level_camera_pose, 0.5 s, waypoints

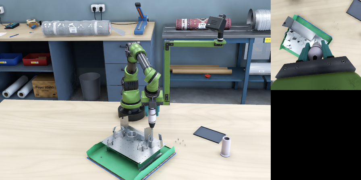R 51 669 1174, -1 95 32, 100 1 -1, 38. Camera 907, -2 42 91, 100 4 0
R513667544499595532600501499038

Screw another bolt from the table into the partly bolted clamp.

R513668544499595532600501499028
